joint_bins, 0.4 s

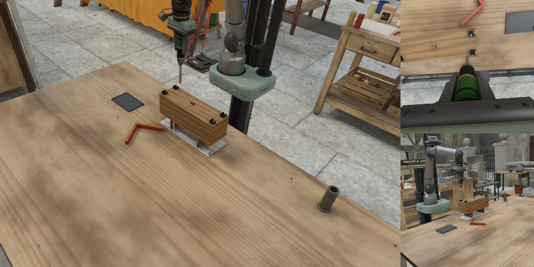R joints 13 9 25 94 -4 78 11, 488 69 1115, 0 0 -100, 2 -100 0, 33. Torso joints 457. Base. Camera 1249 896 1620, -57 -51 -65, -70 71 6

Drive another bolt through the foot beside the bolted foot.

127 128 128 129 128 126 129 53 128 128 128 128
